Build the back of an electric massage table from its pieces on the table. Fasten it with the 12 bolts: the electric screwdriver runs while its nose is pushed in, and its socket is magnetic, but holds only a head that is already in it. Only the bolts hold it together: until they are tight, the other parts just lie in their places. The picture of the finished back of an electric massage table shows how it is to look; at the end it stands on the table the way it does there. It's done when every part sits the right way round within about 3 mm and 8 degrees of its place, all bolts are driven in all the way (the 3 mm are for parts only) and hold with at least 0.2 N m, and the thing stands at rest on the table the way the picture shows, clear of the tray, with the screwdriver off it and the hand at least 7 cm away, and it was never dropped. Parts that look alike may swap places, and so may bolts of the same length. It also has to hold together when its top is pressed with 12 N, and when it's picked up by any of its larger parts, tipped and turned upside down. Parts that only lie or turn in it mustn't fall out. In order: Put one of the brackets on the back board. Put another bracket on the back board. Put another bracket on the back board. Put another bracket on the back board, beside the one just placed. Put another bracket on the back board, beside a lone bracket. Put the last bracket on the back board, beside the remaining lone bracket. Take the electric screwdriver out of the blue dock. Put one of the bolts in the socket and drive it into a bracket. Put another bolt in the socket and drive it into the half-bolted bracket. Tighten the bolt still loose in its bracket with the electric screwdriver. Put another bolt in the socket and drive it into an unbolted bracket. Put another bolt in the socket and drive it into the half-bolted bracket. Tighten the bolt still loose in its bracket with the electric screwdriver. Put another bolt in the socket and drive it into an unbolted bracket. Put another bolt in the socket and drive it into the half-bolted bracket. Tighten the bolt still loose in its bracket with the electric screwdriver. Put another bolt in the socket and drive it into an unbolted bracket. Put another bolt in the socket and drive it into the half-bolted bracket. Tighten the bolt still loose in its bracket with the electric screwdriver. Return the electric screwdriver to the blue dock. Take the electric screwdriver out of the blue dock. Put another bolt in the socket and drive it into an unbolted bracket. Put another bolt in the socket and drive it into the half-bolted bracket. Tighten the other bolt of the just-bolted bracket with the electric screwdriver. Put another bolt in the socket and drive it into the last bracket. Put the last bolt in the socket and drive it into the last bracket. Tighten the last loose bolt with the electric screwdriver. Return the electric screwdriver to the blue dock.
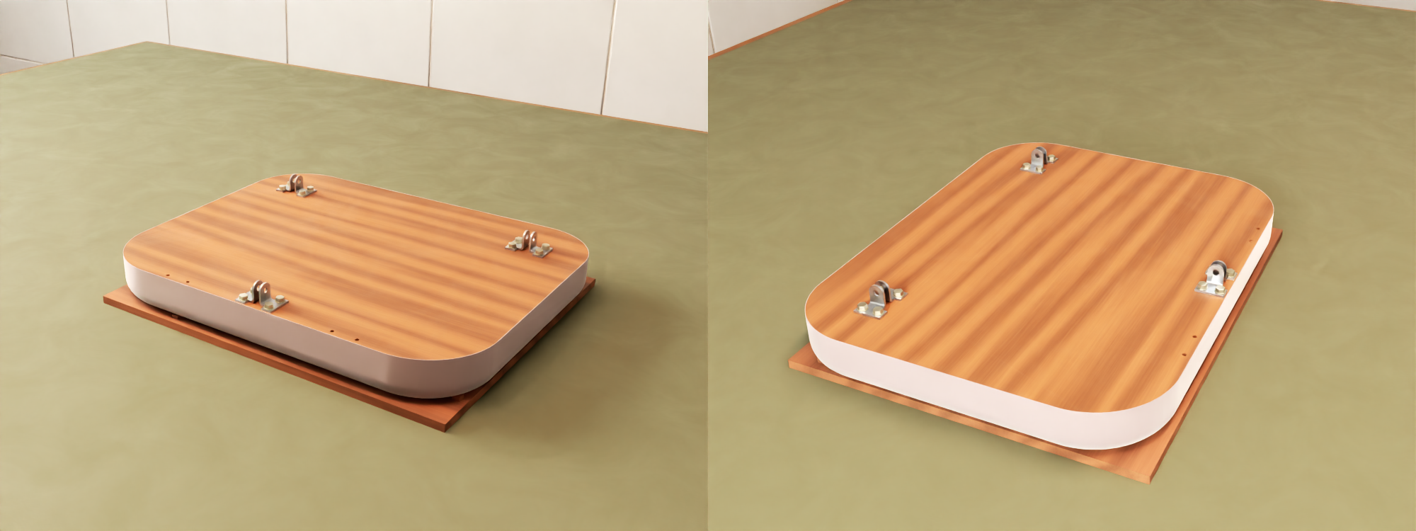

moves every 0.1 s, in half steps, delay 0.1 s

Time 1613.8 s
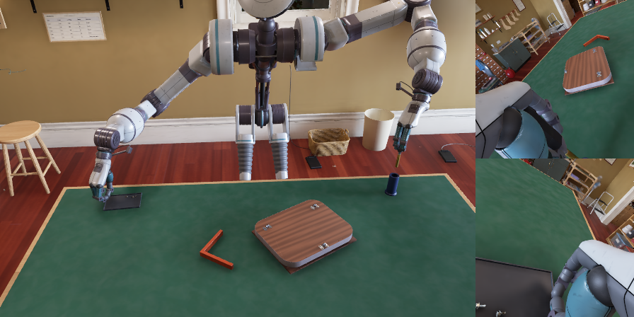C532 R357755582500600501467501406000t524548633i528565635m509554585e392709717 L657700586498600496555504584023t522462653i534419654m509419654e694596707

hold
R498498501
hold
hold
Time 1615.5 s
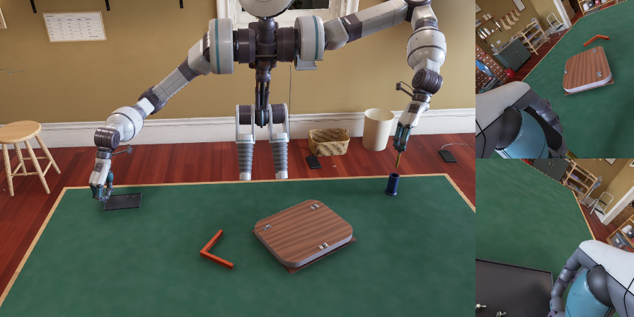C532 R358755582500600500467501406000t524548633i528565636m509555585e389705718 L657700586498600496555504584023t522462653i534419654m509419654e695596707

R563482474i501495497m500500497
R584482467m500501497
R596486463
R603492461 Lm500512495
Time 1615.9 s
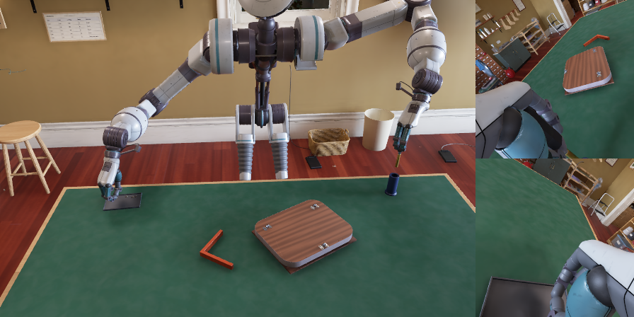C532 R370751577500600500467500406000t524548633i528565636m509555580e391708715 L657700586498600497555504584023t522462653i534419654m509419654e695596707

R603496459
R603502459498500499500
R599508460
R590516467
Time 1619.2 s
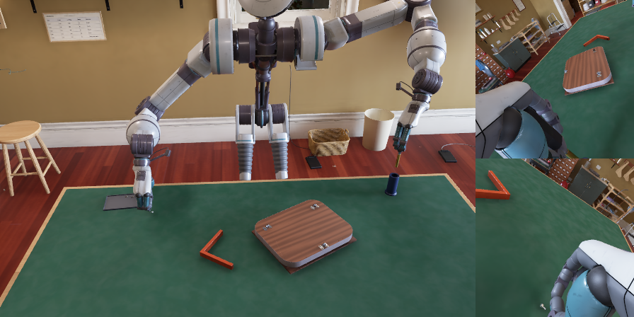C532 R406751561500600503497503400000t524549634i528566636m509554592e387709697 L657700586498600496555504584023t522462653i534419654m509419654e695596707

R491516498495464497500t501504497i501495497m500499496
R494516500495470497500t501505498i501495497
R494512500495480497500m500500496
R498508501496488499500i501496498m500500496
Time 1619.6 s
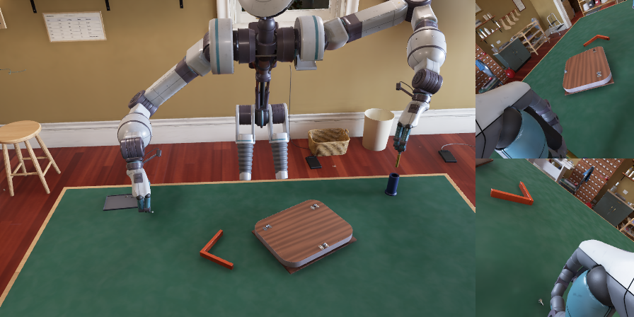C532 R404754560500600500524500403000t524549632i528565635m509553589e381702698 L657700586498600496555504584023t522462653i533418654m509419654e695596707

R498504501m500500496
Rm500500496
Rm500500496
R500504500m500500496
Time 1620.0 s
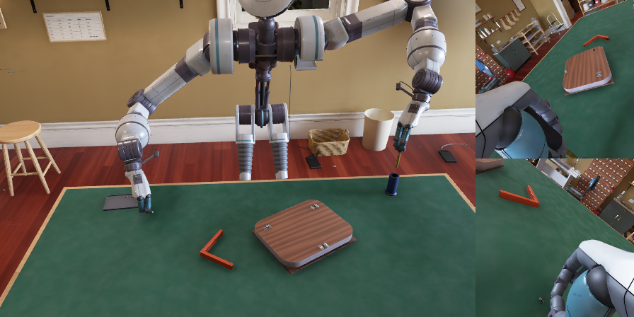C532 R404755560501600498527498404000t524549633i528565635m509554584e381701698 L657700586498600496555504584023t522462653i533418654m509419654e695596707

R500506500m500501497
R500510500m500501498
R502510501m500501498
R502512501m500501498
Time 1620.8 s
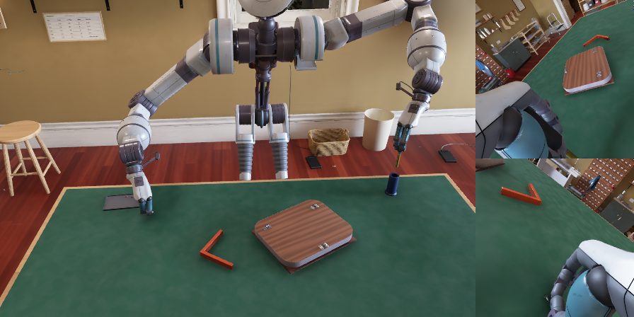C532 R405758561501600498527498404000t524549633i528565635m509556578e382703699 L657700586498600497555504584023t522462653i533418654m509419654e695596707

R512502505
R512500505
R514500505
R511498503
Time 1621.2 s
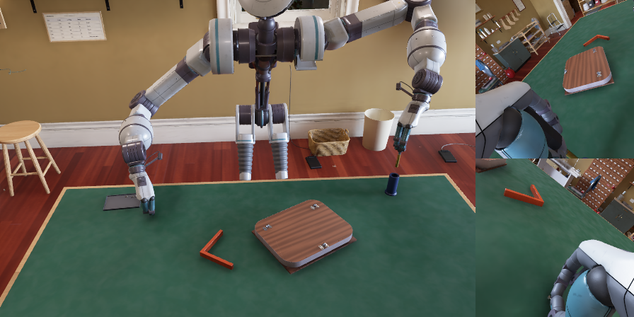C532 R407758562501600498527498404000t524549633i528565635m509556578e383704699 L657700586498600497555504584023t522462653i533418654m509419654e695596707

R507496504t501501499i500500499m500499504
R503490503t500496500i499506500m500500507
R494486502t500493501i498510501m500499512
R486482502m500499510
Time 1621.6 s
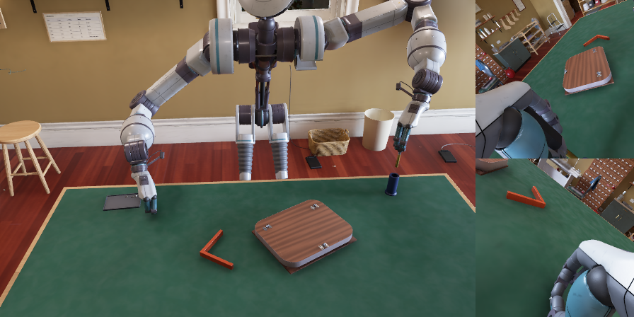C532 R409757562501600498527498404000t524547632i528568635m509555584e382703700 L657700586498600496555504584023t522462653i533418654m509419654e695596707

R480482501
R478484502t500498500i500501500
R480488501m500500501 Lt502473490
R486492502
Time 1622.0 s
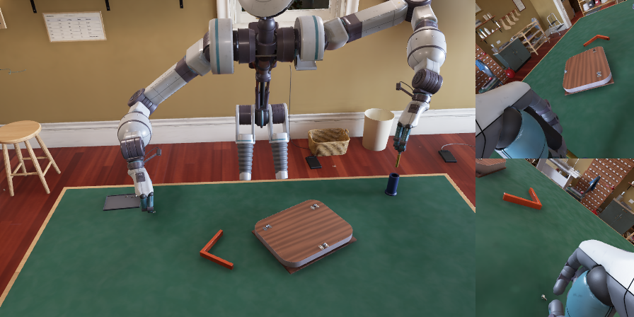C532 R405754563501600498527498404002t524542633i527575636m509554592e380700700 L657700586498600496555504584023t522462653i533418654m509419654e695596707

hold
R498500501
hold
hold
Re457438493
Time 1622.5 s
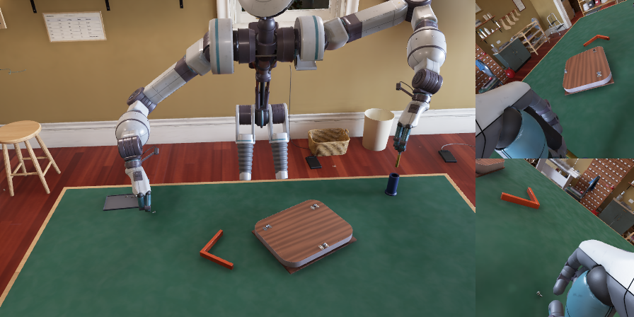C532 R404753563501600498527498404002t524542633i527575636m509554593e380700700 L657700586498600496555504584023t521462653i533418654m509419654e695596707

Lt502474491
hold
hold
hold
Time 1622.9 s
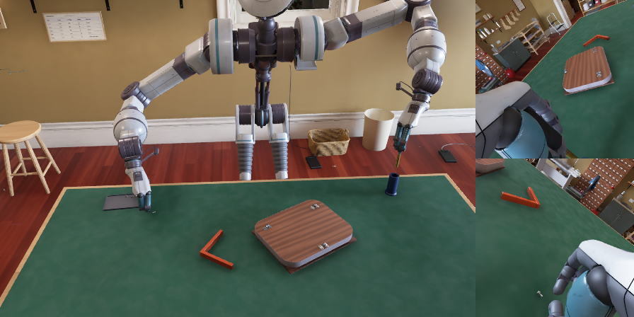C532 R404753563501600498527498404002t524542633i527575636m509554593e375692700 L657700586498600497555504584023t521462653i533418654m509419654e695596707

hold
hold
hold
Li499514496
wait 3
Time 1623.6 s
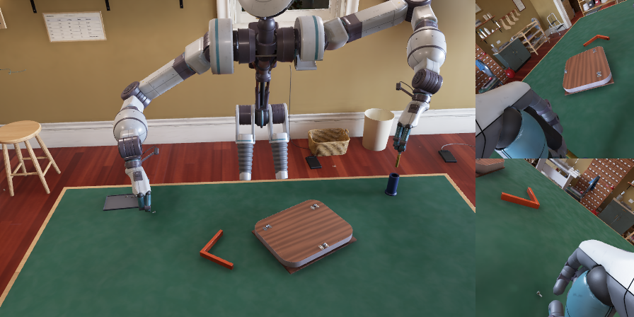C532 R404753563501600498527498404002t524542633i527575636m509554593e375692700 L657700586498600496555504584023t521462653i534419654m509419654e695596707

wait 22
Li497514496
hold
hold
hold
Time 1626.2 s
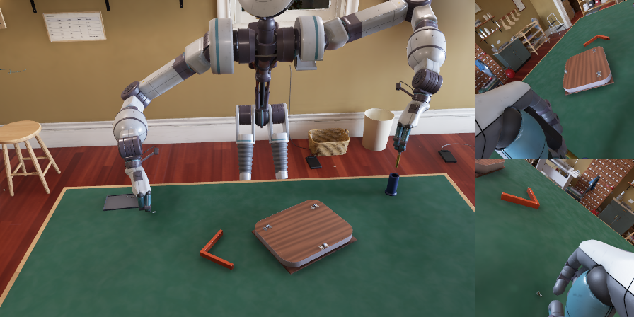C532 R404753563501600498527498404002t524542633i527575636m509554593e375692700 L657700586498600496555504584023t521462653i533419654m509419654e695596707

hold
Li498514496
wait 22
R500498500500498500500t500502500i500497500
R500496500502492499500i500498499
R499492498504484499500t500504499i500496498m500500497
R499488496506472500500t500505498i501495498m500499496
R500484494506460500500m500500496
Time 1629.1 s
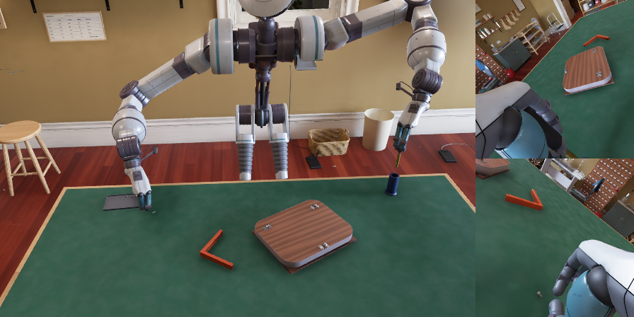C532 R404752563501600500534500406000t524545633i527571634m509554591e371687696 L657700586498600496555504584023t521462653i533419654m509419654e695596707

R505482488506448500500t500503499m500500496e474458443
R506484484506442498500t500498502i499503502m500500503
R508492483503438497500t500497502m500500503
R508502483501438496500m499501504
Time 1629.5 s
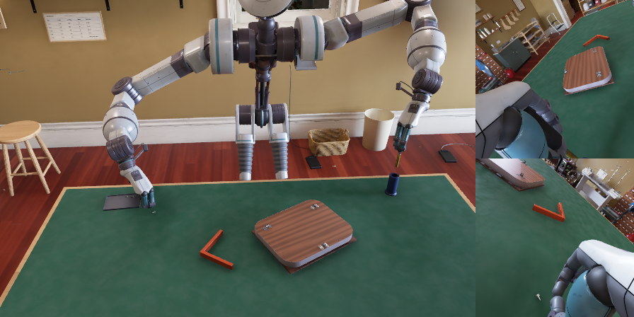C532 R405749560499600504566503425000t524547632i527570635m509553590e367681684 L657700586498600497555504584023t521462653i533419654m509419654e695596707

R508510485498446494500i500501500m500501502
R506514490496454493500
R503514495496466493500m500500501
R501510498496478495500
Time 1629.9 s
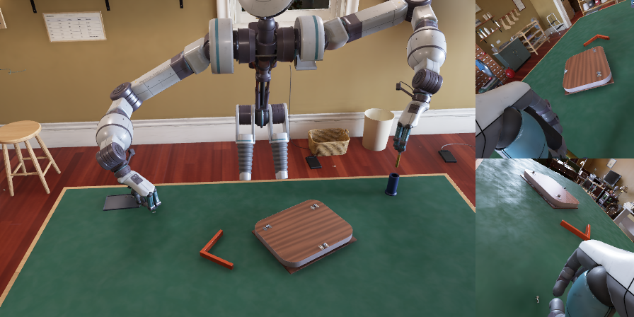C532 R406750558501600502587500451000t524545633i527572635m509554592e370685677 L657700586498600497555504584023t521462653i533419654m509419654e695596707

hold
hold
hold
hold
hold
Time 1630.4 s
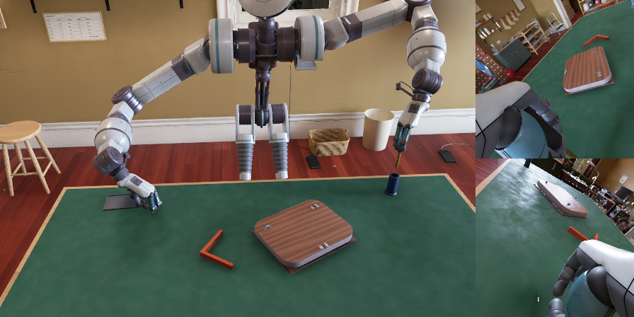C532 R406751558504600501591497459000t524545633i527572635m509554592e371687674 L657700586498600496555504584023t521462653i533419654m509419654e695596707

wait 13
Rt500501500i500499500
R501500504t500505500i500496500
R504500507i501495500
R505500511t500505500i501495500
R509502516t500500499i500499499
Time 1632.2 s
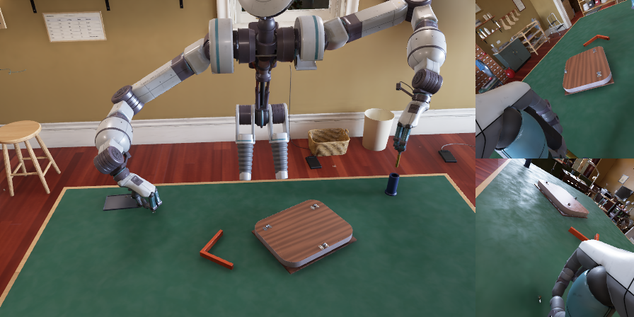C532 R407752558504600501591497459000t524549633i528568636m509554592e371687675 L657700586498600497555504584023t521462653i533419654m509419654e695596707

R510504522t500503498i500497498m500500498
R513506525t501505497i501495497m500499496
R513508523i501495498
R512512522m500500496
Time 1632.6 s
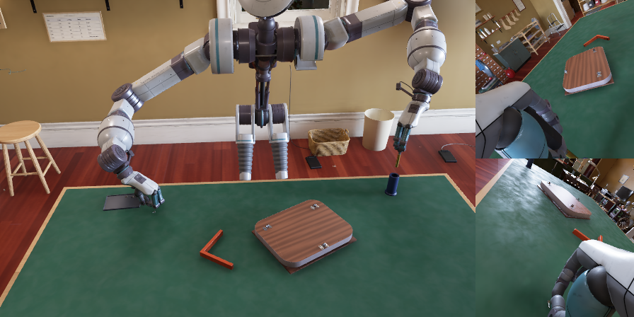C532 R410753563503600500591497459000t524550632i528566635m509553589e370686680 L657700586498600496555504584023t521462653i533419654m509419654e695596707

R507514517502500499500m500500496
R505518509m500500496
R504520505m500500496
R501522502m500500496
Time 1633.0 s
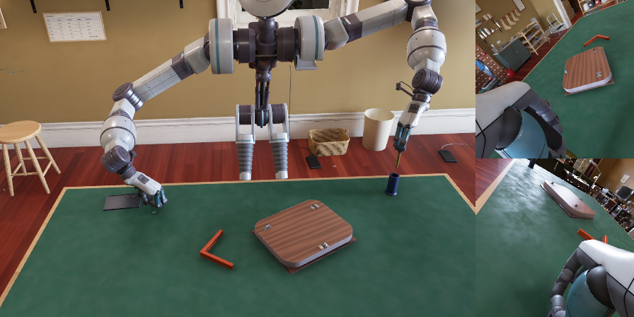C532 R411756566504600501591497459000t524550632i528566635m509554584e370687681 L657700586498600496555504584023t521462653i533419654m509419654e695596707

R498518499m500500496
R497514497m500501497
R498510492m500501498
R497506490m500502498
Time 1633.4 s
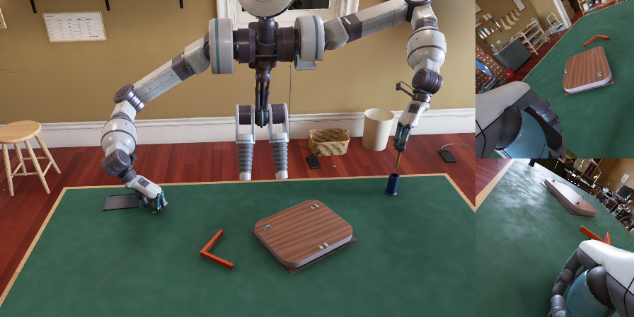C532 R410759565504600501591497459000t524550632i528566635m509554580e371688681 L657700586498600496555504584023t521462653i533419654m509419654e695596707

R497502488
R495500489
R492500488
R492500488
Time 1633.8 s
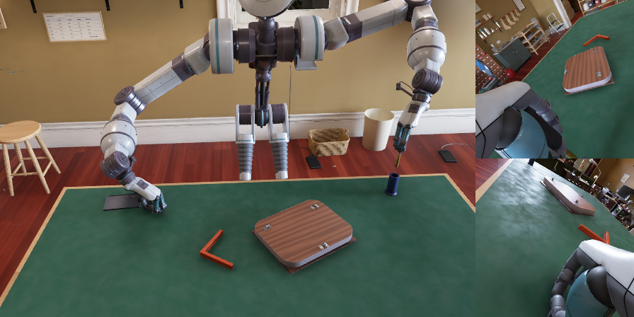C532 R409760563504600501591497459000t524550632i528566635m509556579e372690678 L657700586498600497555504584023t521462653i533419654m509419654e695596707

R494500487
R495500489
R494500487
R494500487
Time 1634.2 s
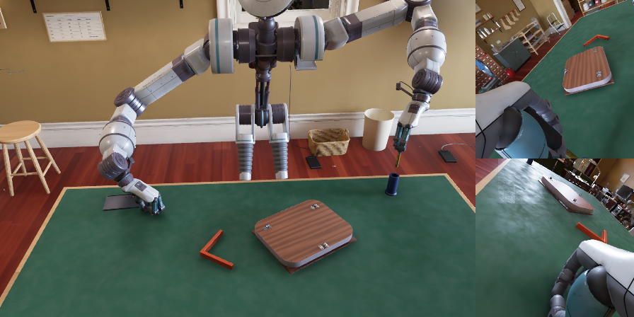C532 R408759561504600501591497459000t524550632i528566635m509556579e373690677 L657700586498600497555504584023t521462653i533419654m509419654e695596707

R494500487
R494498487
R494500487
R495500489
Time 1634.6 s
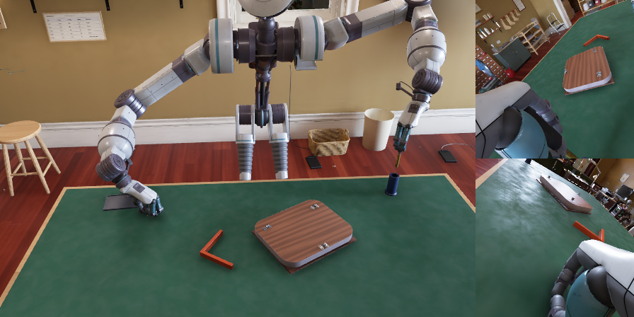C532 R407759557504600501591497459000t524550632i528566635m509556579e374692674 L657700586498600497555504584023t521462653i533419654m509419654e695596707

R495498489
R496494493
R496488495
R497480497
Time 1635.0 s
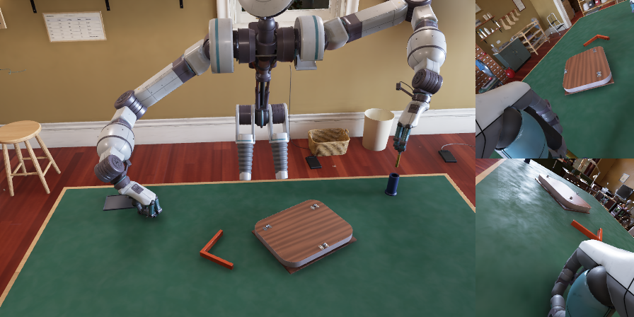C532 R406759556504600501591497459000t524550632i528566635m509556579e374692672 L657700586498600497555504584023t521462653i533419654m509419654e695596707

R494474493t500502499i500498499m500499502
R489472489t500498500i500502500m500498508
R485476483t500495501i499505501m500499509
R482482480i499505501
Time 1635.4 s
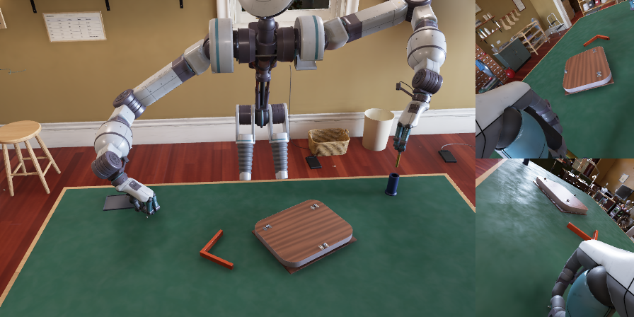C532 R404753554504600501591497459000t524548633i528568635m509554585e373690670 L657700586498600496555504584023t521462653i533419654m509419654e695596707

R483490484m500500504
R486494487m500500503
R492498494t500499500m500500503
Rm500500503
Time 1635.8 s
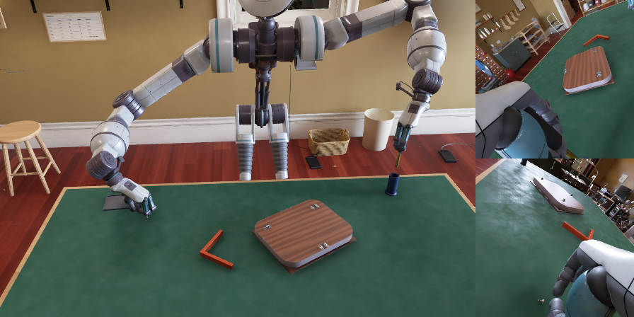C532 R402752551504600501591497459000t524545633i527572636m509554590e373690668 L657700586498600497555504584023t521462653i533419654m509419654e695596707

hold
Rm500500502
Re523538502
hold
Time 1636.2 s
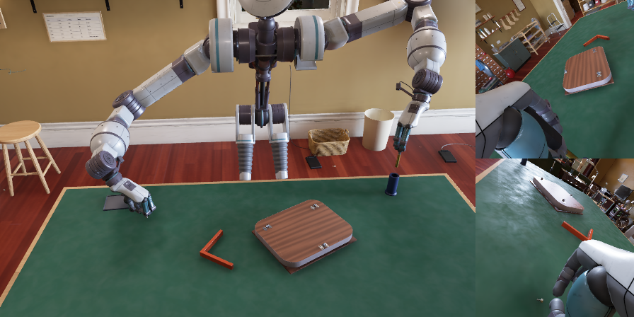C532 R402751551504600501591497459000t524545633i527572636m509554593e373690667 L657700586498600496555504584023t521462653i533419654m509419654e695596707

hold
hold
R500502500
hold
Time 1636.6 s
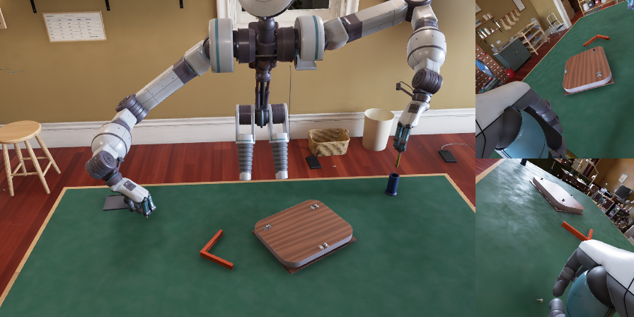C532 R402751551504600501591497459000t524545633i527572636m509554593e376694668 L657700586498600496555504584023t521462653i533419654m509419654e695596707

R500500500
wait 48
R501502502t500497500i500503499
R502504501502498501500
R504506505508498500500
